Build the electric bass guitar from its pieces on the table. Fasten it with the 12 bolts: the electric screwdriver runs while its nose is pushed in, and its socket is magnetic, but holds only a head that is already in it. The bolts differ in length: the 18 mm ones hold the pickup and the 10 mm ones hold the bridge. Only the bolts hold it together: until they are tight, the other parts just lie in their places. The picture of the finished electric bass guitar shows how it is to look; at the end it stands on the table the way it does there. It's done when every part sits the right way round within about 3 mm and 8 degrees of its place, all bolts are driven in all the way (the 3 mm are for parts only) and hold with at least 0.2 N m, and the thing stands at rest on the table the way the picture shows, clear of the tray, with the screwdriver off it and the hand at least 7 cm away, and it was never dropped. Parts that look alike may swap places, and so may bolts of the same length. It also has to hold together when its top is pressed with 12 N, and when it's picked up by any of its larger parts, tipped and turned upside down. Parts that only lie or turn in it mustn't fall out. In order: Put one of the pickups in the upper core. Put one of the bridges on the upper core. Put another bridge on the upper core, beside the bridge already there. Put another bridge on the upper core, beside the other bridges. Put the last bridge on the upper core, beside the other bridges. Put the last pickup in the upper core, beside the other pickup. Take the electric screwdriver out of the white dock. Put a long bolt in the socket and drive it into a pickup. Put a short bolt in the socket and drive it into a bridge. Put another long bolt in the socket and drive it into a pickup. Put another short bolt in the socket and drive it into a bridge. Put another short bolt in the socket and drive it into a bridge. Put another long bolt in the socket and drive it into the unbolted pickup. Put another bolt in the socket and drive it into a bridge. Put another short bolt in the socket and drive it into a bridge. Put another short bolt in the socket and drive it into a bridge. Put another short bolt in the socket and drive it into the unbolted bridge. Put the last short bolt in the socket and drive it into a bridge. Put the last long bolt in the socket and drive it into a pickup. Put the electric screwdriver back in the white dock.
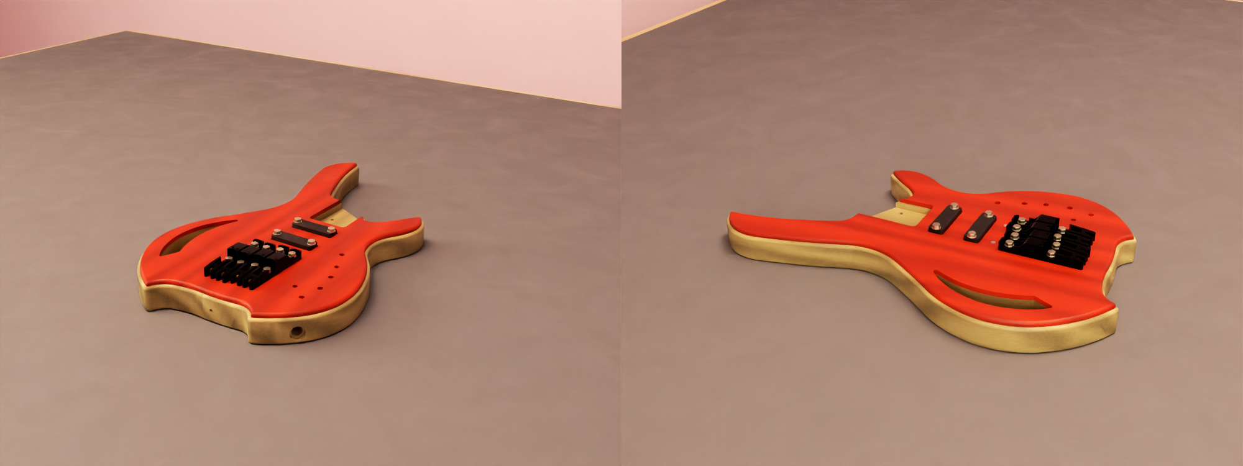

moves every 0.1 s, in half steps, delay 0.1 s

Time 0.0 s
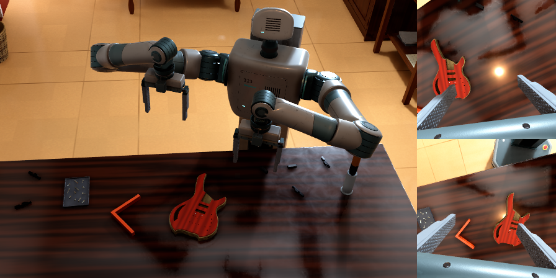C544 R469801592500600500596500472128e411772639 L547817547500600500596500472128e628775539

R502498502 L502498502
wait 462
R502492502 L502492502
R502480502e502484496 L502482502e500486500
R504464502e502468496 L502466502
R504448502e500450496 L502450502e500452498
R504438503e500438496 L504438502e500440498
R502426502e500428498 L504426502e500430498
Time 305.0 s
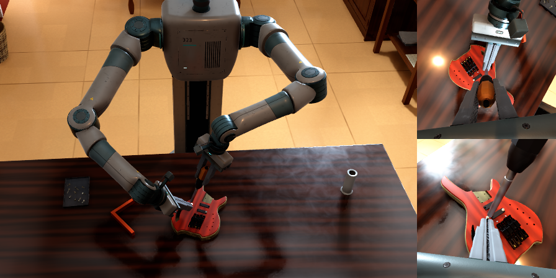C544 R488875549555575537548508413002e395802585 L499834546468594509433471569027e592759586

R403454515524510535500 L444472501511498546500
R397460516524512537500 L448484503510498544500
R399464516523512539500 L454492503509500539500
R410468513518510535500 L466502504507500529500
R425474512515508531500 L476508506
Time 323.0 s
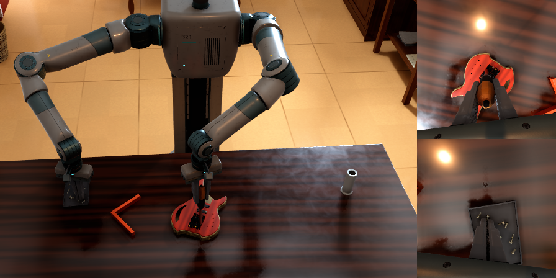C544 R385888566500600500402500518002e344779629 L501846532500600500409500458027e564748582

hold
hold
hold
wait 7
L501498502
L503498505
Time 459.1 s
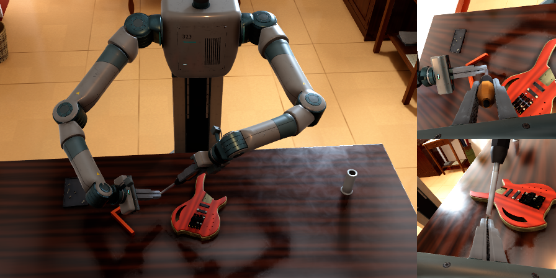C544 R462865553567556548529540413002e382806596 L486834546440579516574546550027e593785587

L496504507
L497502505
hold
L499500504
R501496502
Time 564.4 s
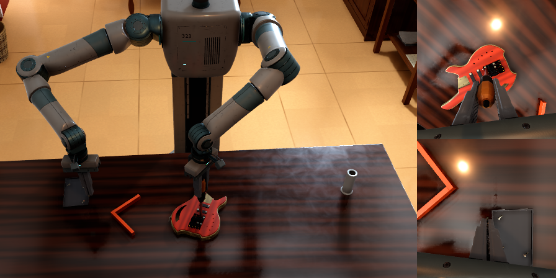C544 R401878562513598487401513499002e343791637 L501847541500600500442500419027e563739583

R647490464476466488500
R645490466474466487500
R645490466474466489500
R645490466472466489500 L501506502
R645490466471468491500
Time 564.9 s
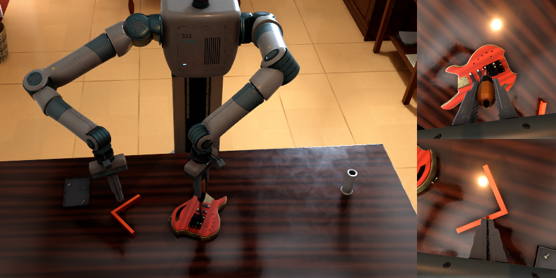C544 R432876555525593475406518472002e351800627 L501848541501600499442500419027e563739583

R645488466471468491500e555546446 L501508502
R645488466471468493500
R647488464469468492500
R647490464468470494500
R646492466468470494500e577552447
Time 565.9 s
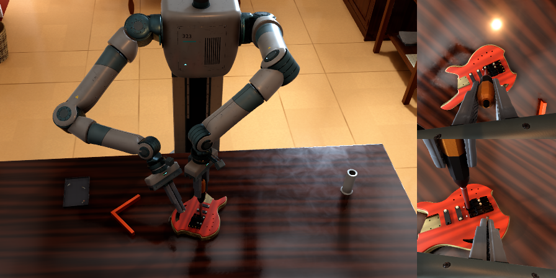C544 R488876540547575454428502431002e379821607 L501848541501600500442500419027e563739583

R524530496
R506518500
R498512500
hold
R500504500 L504508501
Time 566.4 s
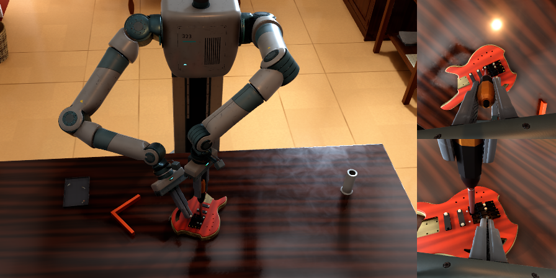C544 R491881540549573452430500429002e381825608 L501848541501600500442500419027e563739583

hold
hold
hold
hold
L501506502
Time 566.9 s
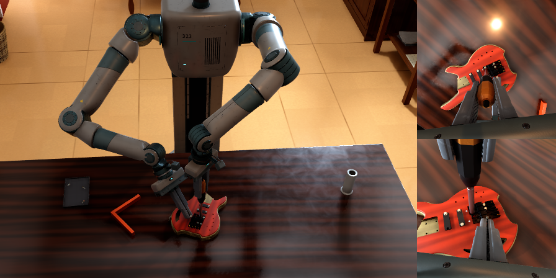C544 R491881540549573452430500429002e381825608 L501848541500600500442500419027e563740583

hold
hold
hold
hold
L501504502
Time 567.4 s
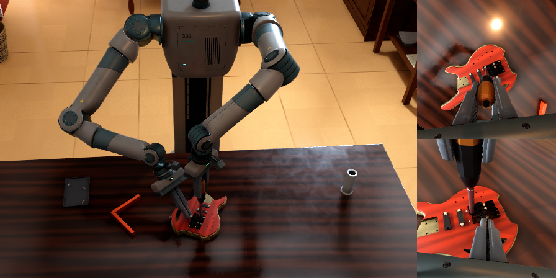C544 R491881540549573452430500429002e381825608 L501848541500600500443500418027e563740583

L501498502
L501494502
L501494502
hold
hold
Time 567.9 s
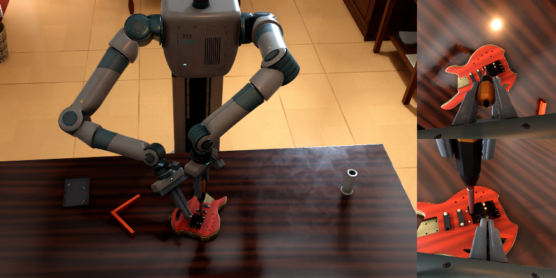C544 R491881539549573452430500429002e381825608 L501848541501600499442500419027e563739583

hold
hold
hold
hold
hold
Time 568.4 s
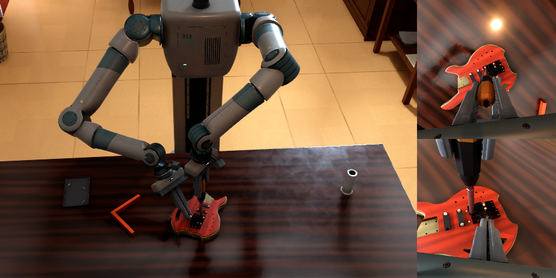C544 R491881539549573452430500429002e381825608 L501848541500600499442500419027e563739583

L501486502
L500466502501500504500
L497450503503500513500
L491442504506500526500
R494490507499498504500 L487450509510500535500
R483470512497494505500 L481454512512500544500
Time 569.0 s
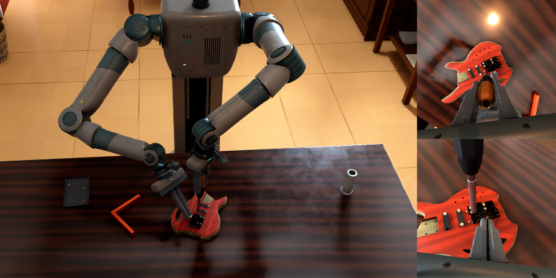C544 R491881540549573452430500429002e381825608 L500840541489599502442495419027e571737585

R457450522492488508500e453454507 L474458512513500547500
R427440537489482512500 L468460515513500548500
R403442550484476515500 L463462517513500547500
R388448554484472517500 L456468518513500547500
R392458552484474515500e403418558 L459476517512500544500
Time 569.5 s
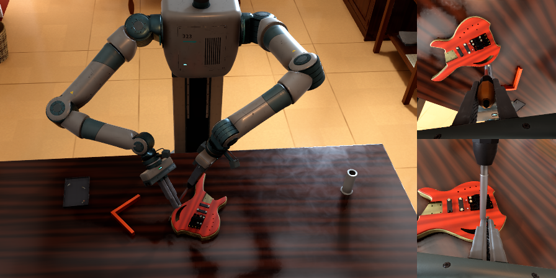C544 R476870547549573452440488421002e366813614 L493832544457590511445484418027e587747585

R407466543486478513500 L462488513509500539500
R435476531491484510500 L471500509507500529500
R465486518 L480510507504500517500
L486512507
L490510506
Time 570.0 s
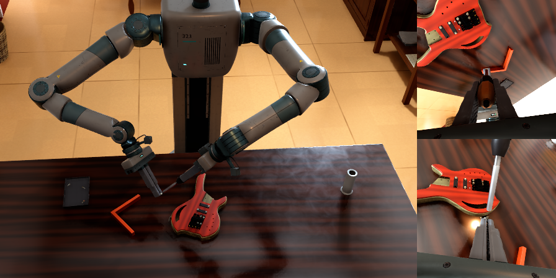C544 R462866552549573453450479416002e354802622 L487832545441579515449478417027e592758585

R501498502 L494506507
hold
R501496502
L501498502
hold
R501498502
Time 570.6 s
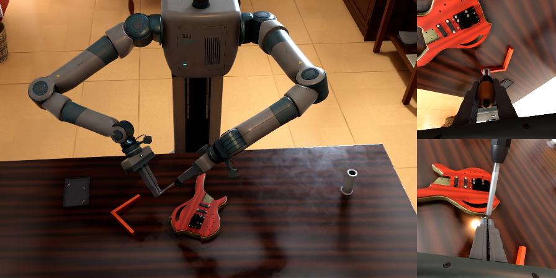C544 R462866552549573453450479416002e354802622 L485834546441579515449478417027e592758585

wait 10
L501498502
L499500504
L497504503
L497504503
L497504503
L499502504
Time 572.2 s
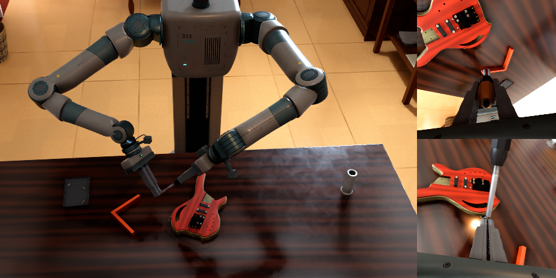C544 R462866553549573453450479416002e354802622 L485835546441579515449478417027e591759585

hold
L501500504
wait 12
L501498502
L503496503491510502500
L501496504482524506500
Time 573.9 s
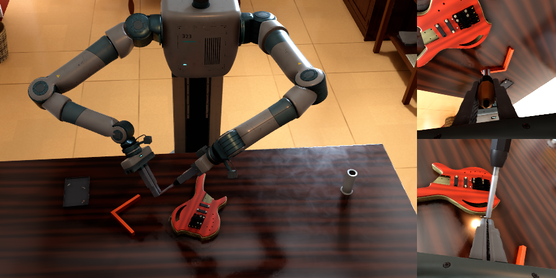C544 R462866553549573453450479416002e354802622 L485835546441579515449478417027e591759585

L501496504469540509500
L501498502460552511500
L501496502456560512500
L501496502453564513500
L501496502453564513500
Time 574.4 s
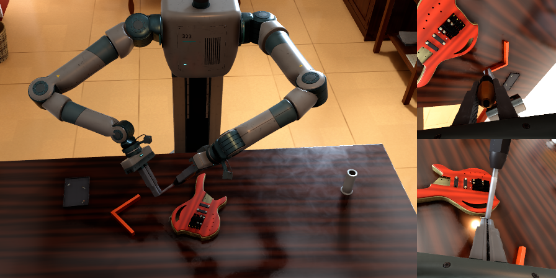C544 R462865553549573453450479416001e354802622 L484835546441579515428457445027e592764585

L501496502453564513500
L501496502453564513500
L501496502453566515500
L501496502453566515500
L501496502455562514500
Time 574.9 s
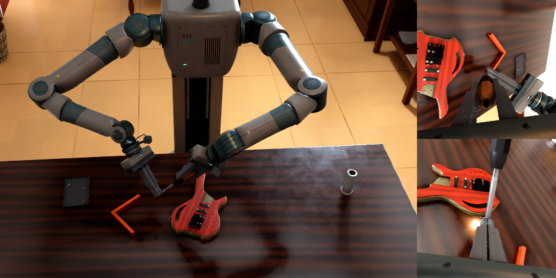C544 R462865553549573453450479416002e354802622 L484835546441579516420440501027e593770585

hold
L501496502491512504500
L501496502506494501500
L501496502509488498500
L501496502506492500500
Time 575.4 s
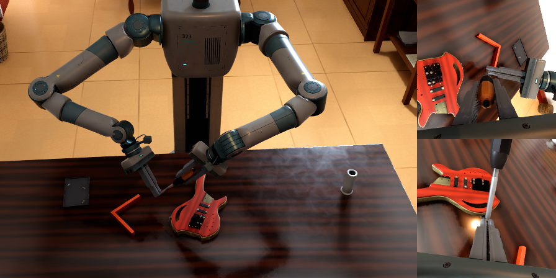C544 R462866553549573453450479416002e354802622 L484835546441579516424439523027e593772585

hold
hold
hold
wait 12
R501500502500500500515
R501500502500500500508
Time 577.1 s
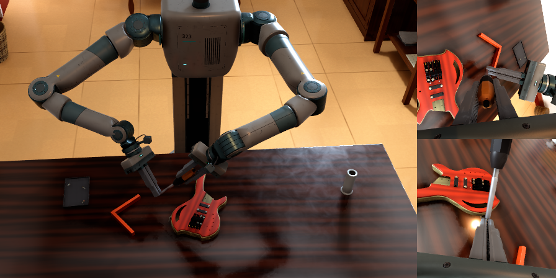C544 R462866553549573453450479416002e354802622 L484835546441579516423439520027e593771585

hold
hold
hold
hold
R501496504 L503494503
R491488512502502499500 L513484499499500496500
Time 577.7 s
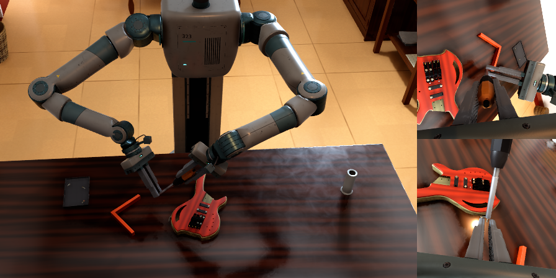C544 R462866553549573453450479416009e354802622 L484835546441579516424439520027e593772585

R479480519507508498500 L524474496496500491500
R469478523514518493500 L532472487493500480500
R468484523521526489500 L533480482491500469500
R466490520526532486500 L532492471489500462500
R465496518530536487491 L530506464488500458500
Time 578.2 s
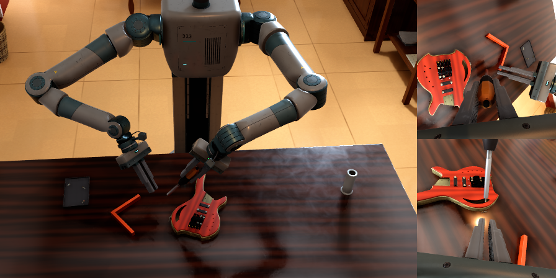C544 R456863556547575454439491422009e350799627 L489831543454588512415452523027e590762584

R465498518530536487500 L528516462486500455500
R465498516530538487500 L526522463486500455500
R465500518528538488500 L524524469486500455500
R463502517528538488500 L520526476488500458500
R463504517527540490500 L518526484489500462500e418476492
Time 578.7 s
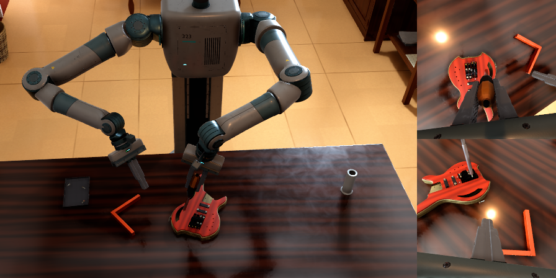C544 R448863560543581459420513442000e347797631 L494837536484599504405484526027e574753582

R463502516527540490500 L515526491490500467500
R465502516527540490500e492486508 L511524497
R463502516527540490500 L506522501
R463504516527540490500 L504514501499500498500
R463504516525542490500 L504510501
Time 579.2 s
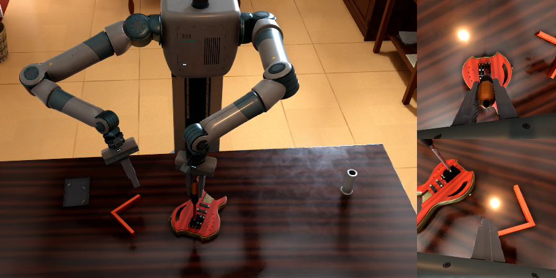C544 R440864562538585464408528471000e345794634 L496842534499600500403499526027e565751581

R463504516525542492500 L502506500
R461504515525542492500
R464504514524542494500
R464506514524542494500
R464508514522544493500
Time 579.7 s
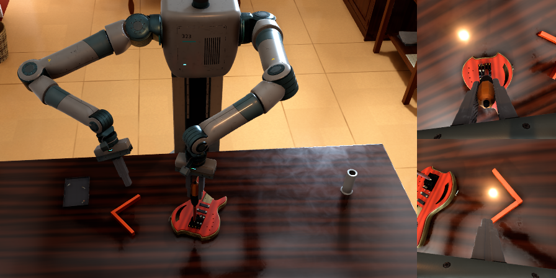C544 R432866565533589469407536506000e343792637 L496844534499600500403499526027e565752581

R462508513522544495500
R462508513522544495500
R464506512522544495500
R464506514522544495500
R464504514519546497500
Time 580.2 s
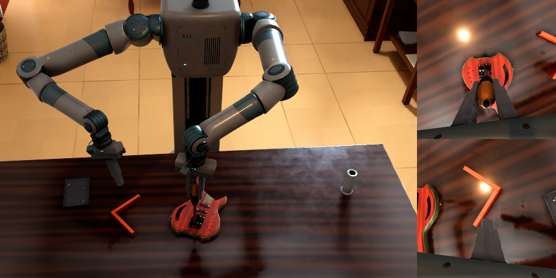C544 R424868567528593474416536541000e342791639 L496844534499600500403499526027e565752581

R462506513519546497500
R462506513519546499500
R461508515519544499500e497490503
R462508513519544499500
R462508513519546499500
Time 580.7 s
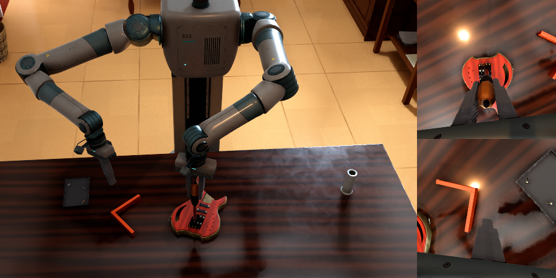C544 R416869569522595479436530570000e341789641 L496843534499600500403499526027e565752581

R462508513517548498500
R461508515516548500500
R462506513516546502500
R462506513516546502500
R462506513516546502500
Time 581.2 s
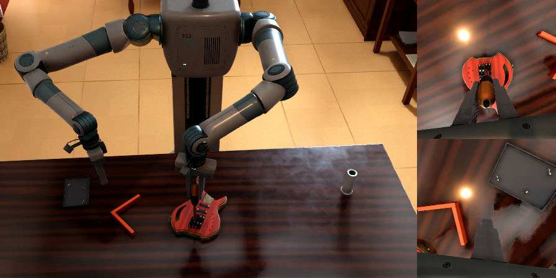C544 R407872572516598485464520591000e340788643 L496844534499600500403499526027e565752581

R464508514514548501500
R464508514514548503500
R464508514514548503500
R464508514514548503500
R464510514511548505500
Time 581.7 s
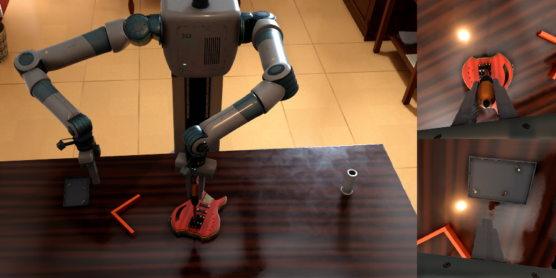C544 R399874574510599491497510599000e339787644 L496844534499600500403499526027e565752581

R464510512511548505500
R464512512511548507500
R466514512511548507500
R468518513509548506500
R470520511509546506500
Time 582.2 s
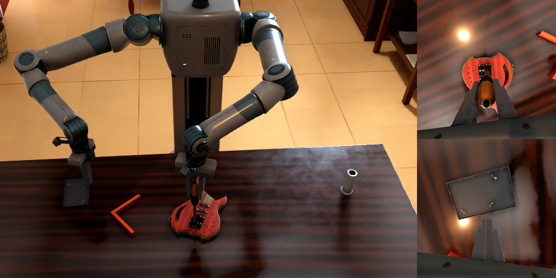C544 R391877576504600496532503595000e339788645 L496844534499600500403499526027e565752581

R477522509509542506500
R486522507507534506500
R493522504503522505500
R499522504501512502500e505508487
R500518502
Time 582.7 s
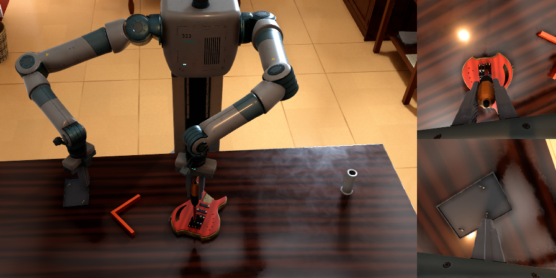C544 R388882577500600500552500585000e340790644 L496844534499600500403499526027e565752581

R500512502
hold
R502502500
hold
hold
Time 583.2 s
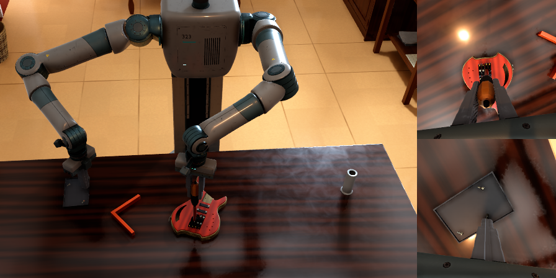C544 R388884577500600500553500585000e340790643 L496843534499600500403499526027e565752581

hold
hold
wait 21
L503498503
L503502503
L503504503
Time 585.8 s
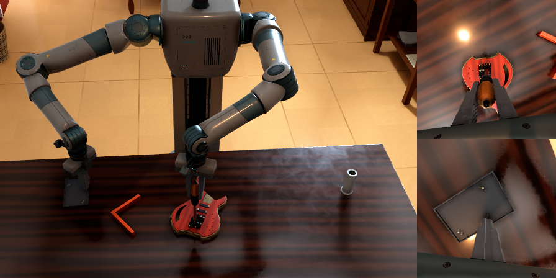C544 R388884577500600500553500585000e340790643 L496844534499600500403499526027e565752581

L501506502
L501506502
hold
L501502502
hold
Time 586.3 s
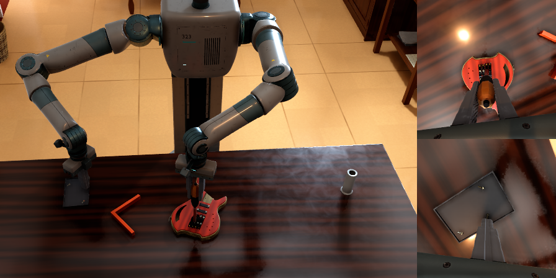C544 R388884577500600500553500585000e340790643 L496845534499600500403499526027e565753581

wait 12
L501498502
L500500502
L500500500
L500500500
hold
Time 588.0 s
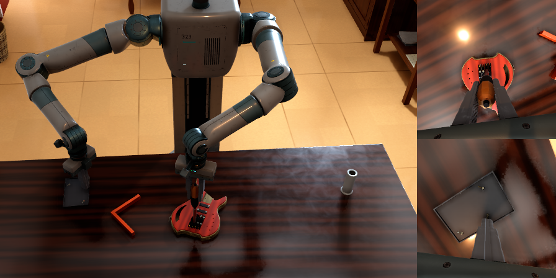C544 R388884577500600500553500585000e340790643 L496846534499600500403499526027e564754580

L501500502
hold
hold
R501498502
hold
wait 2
